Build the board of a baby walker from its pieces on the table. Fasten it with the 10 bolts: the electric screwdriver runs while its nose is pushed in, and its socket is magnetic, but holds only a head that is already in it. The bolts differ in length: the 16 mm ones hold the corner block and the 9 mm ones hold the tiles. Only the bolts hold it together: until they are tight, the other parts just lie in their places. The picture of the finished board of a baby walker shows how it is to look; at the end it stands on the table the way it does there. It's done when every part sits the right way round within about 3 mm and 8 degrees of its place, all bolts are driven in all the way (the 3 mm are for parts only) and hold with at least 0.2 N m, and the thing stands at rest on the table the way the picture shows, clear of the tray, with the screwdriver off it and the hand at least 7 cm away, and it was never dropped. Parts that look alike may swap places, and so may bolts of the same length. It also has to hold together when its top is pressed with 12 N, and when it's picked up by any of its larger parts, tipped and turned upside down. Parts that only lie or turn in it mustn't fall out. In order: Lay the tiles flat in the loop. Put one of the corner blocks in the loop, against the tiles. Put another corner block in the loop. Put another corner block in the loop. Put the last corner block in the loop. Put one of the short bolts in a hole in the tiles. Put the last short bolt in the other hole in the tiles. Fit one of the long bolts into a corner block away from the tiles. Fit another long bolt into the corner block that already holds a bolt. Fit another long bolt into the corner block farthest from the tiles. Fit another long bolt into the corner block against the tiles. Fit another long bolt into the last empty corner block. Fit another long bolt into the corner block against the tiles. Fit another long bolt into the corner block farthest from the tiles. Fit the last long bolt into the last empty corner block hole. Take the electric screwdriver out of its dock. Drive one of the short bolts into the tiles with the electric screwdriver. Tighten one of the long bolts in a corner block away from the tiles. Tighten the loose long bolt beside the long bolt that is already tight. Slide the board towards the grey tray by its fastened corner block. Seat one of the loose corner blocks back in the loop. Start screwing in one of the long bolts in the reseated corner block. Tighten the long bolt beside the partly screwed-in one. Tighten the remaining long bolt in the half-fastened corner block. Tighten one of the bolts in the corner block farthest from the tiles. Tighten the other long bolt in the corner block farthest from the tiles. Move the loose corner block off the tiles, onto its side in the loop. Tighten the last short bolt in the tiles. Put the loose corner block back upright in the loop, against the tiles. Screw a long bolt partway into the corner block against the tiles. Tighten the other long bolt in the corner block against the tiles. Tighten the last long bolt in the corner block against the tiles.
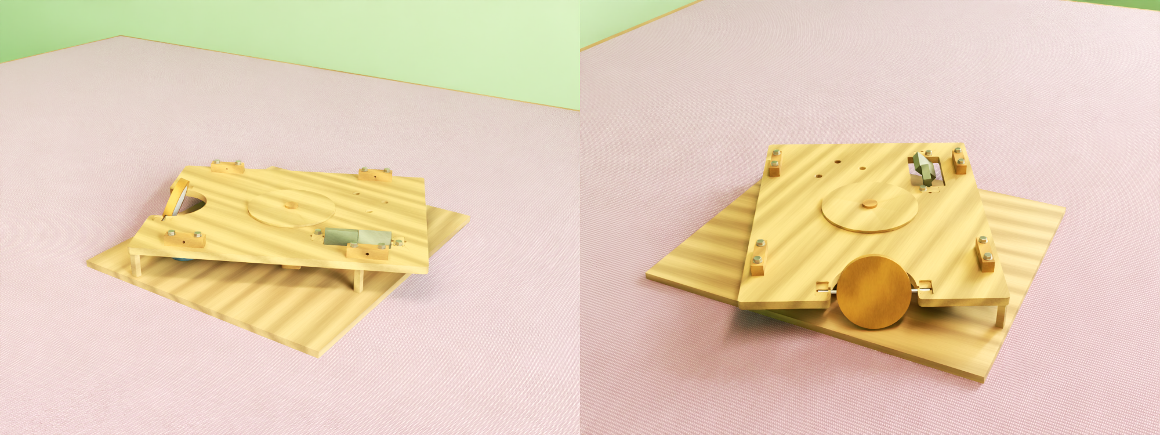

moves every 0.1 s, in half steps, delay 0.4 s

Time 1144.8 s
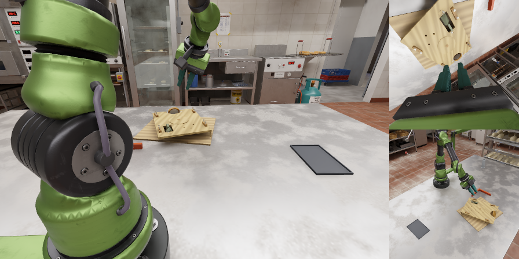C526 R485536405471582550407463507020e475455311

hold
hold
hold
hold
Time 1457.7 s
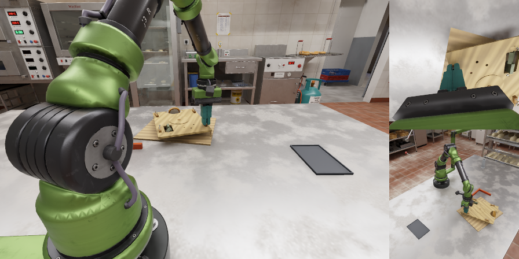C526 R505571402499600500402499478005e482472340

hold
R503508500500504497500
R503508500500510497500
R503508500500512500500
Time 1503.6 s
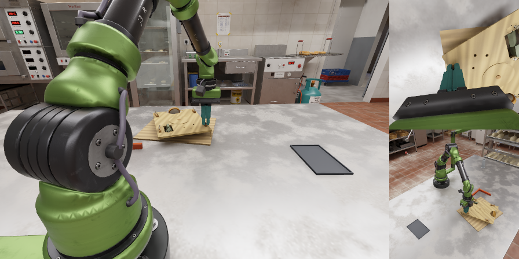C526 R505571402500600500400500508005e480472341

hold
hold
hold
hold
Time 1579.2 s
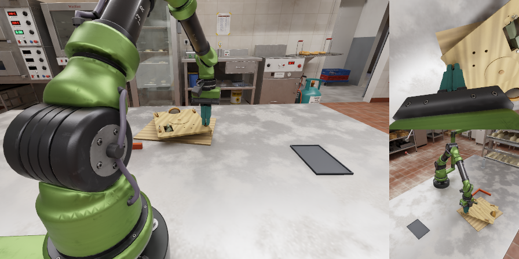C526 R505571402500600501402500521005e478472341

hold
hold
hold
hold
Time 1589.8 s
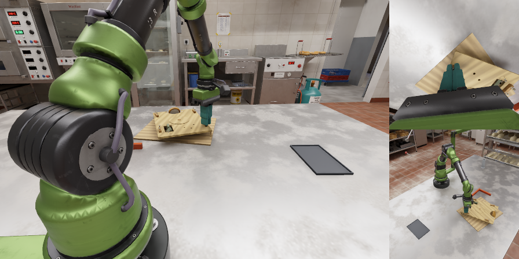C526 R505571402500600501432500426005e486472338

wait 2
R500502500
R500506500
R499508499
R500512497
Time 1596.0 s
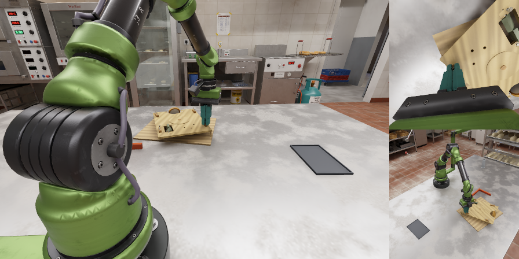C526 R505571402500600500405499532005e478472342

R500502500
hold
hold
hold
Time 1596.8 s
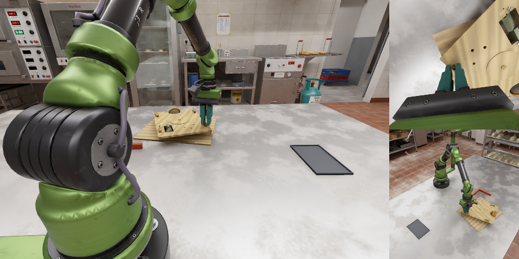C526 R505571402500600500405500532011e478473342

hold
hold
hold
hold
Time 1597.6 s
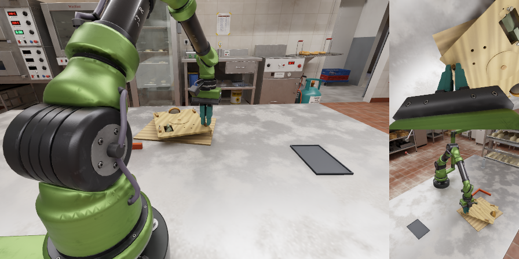C526 R505571402500600500405499532011e478473342

R500500500500466500500
R500500500500466500500
R499500499500466500500
R499500499500466500500
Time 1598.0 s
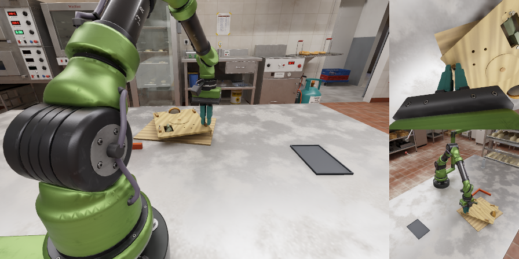C526 R505571402500600500403499524011e478472341

R501500499501466499500
R500500500501466499500
R500500500500466500500
R499500501500466500500
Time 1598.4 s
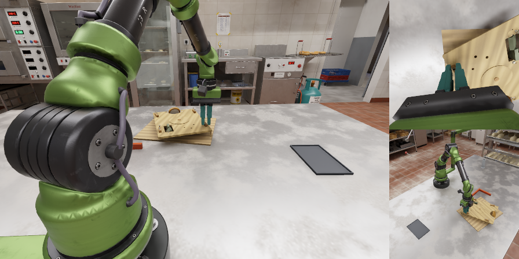C526 R505571402499600500400499499011e480472341

R500500500500466500500
R501500499500466500500
R501500499500466500500
R500500500500466500500
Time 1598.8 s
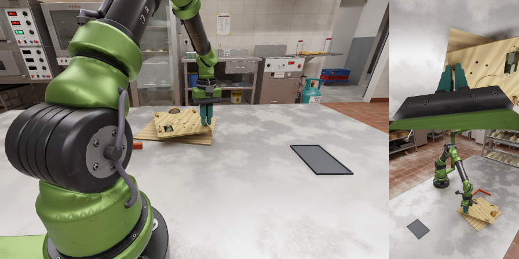C526 R505571402500600501403500474011e482472340

R500500500500466500500
R500502500500466500500
R500502500500470500500
R501500499500476500500
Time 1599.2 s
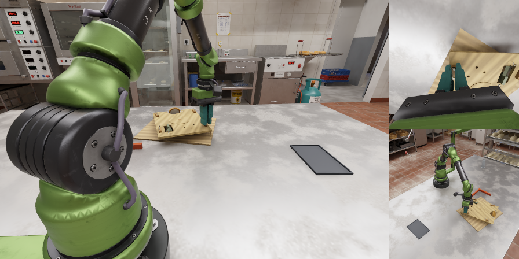C526 R505571402500600501413500450011e483472339

R501500499500486500500
R500500500
hold
R499500501500500500500
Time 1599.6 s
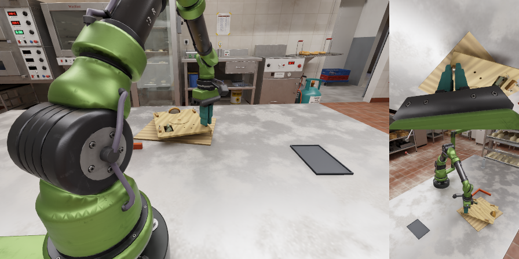C526 R505571402500600501428500431011e485472339

R500500500
hold
hold
hold
hold
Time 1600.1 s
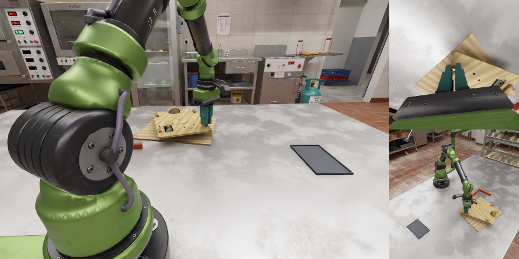C526 R505571402499600501432500426011e486472338

hold
hold
hold
hold
hold
hold
hold
hold
R500500503
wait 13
R500500500500500500489
hold
hold
hold
hold
hold
hold
hold
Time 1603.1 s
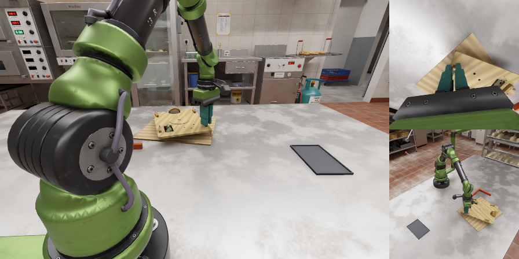C526 R505571402499600501432500426011e486472339

hold
hold
hold
hold
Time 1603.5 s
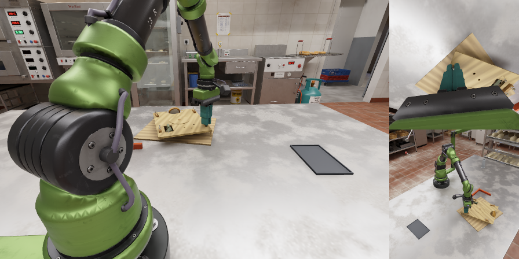C526 R505571402500600501432500426005e486472339

hold
hold
R499504499
R499506499
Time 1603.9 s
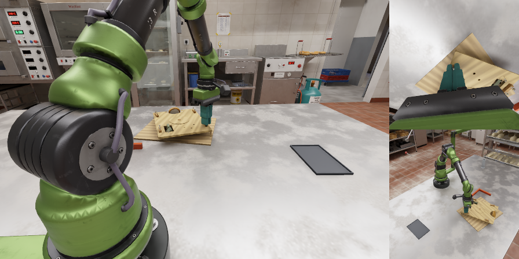C526 R505571402500600501432500426005e486472339

R499508499
R499512499
R497516497
R497518497
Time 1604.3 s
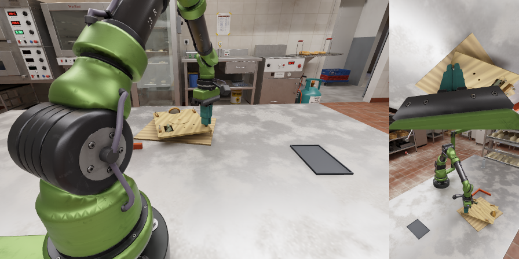C526 R505571402500600501432500426005e486472339

R497520497
R498524496
R497526494
hold
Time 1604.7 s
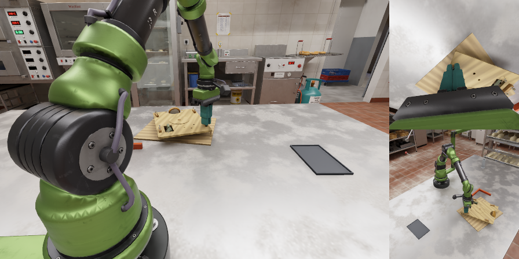C526 R505571402500600501432501426005e485472338

hold
hold
hold
hold
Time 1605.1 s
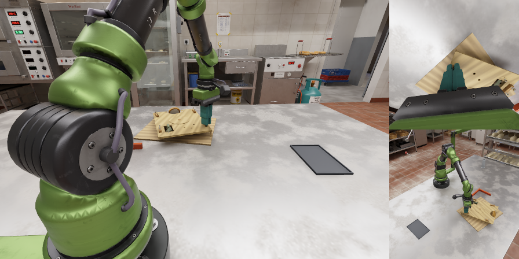C526 R505571402500600501432501426005e485472338

hold
hold
R495528493
R495530493
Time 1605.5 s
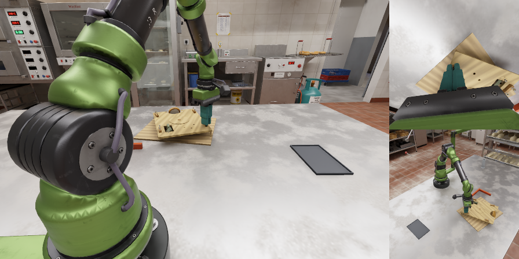C526 R505571402500600502432501426005e485472338

hold
hold
hold
hold
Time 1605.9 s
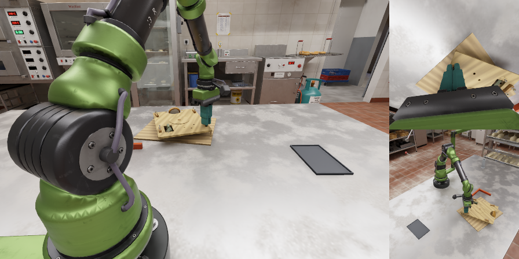C526 R505571402500600502432501426005e485472338

hold
hold
hold
R495532493496510502500
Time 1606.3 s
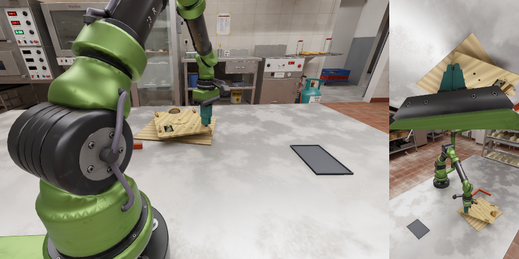C526 R505571402500600502432502426005e485472338

R495532493496522502500
R495532493497528503500
R495532493497530503500
R495532493497530503500
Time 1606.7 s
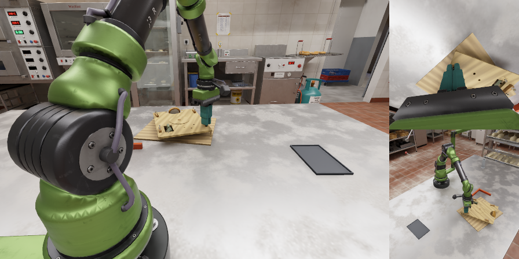C526 R505571402500600502432502427005e485472338

R495532493496530502500
R495532493497530500500
R495532493497530500500
R495532493497530503500
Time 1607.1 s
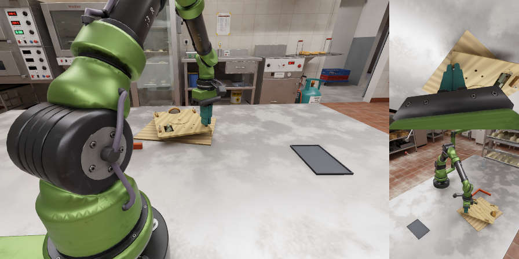C526 R505571402500600502419501441005e484472339

R497532492497530503500
R497532492497530503500
R497532492496530502500
R497532492496530502500
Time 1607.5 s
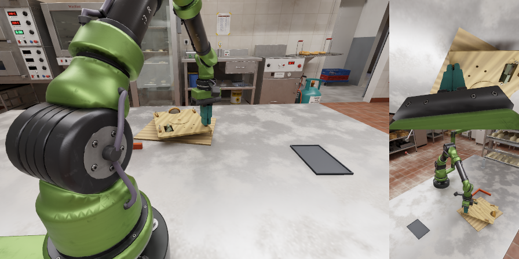C526 R505571402501600502409502459005e482472339

R495532490496530502500
R495532490496530502500
R497532492496530502500
R495532490497530503500
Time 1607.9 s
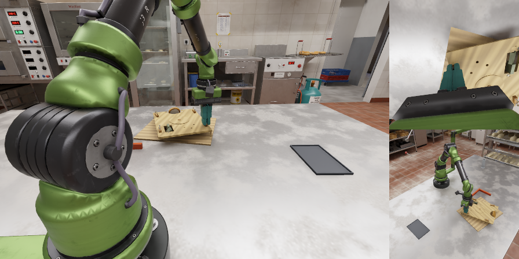C526 R505571402500600502402501479005e481472340

R495532490497532503500
R495532490496532502500
R495532490496532502500
R495532490494532503500
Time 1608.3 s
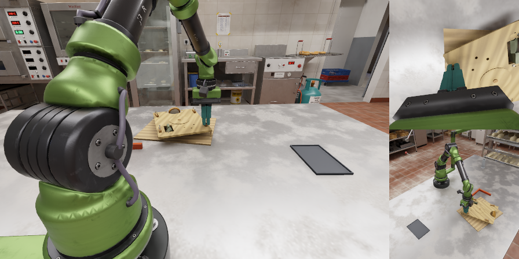C526 R505571402501600502400501499005e480472340

R495532490494530503500
R495532490496520502500
hold
hold
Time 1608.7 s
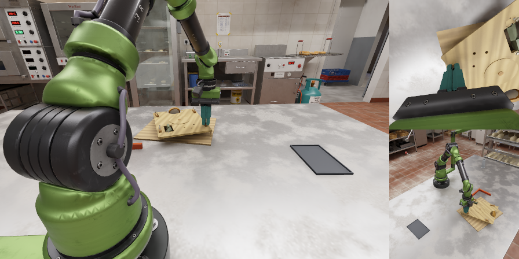C526 R505571402501600502402500521005e478472341

hold
hold
hold
R497528492
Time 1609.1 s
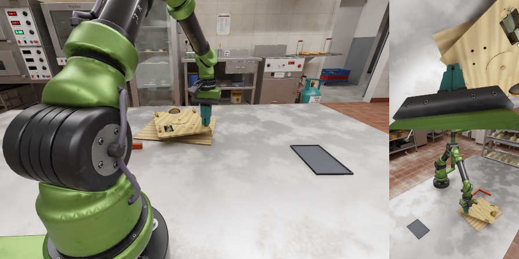C526 R505571402501600502405500531005e477472341

R497524494
R497518494
R496514496
R496510496
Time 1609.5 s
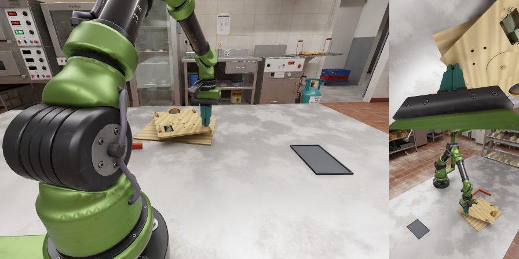C526 R505571402501600502405500531005e477472341

R497506497
R497502497
R499500499
hold
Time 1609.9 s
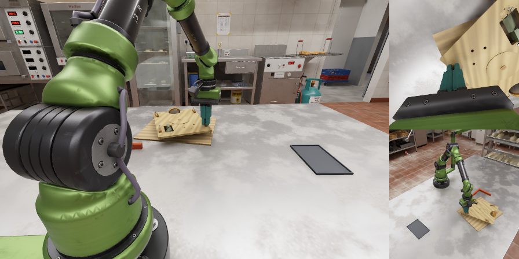C526 R505571402501600502405500531005e477472341

hold
hold
hold
hold
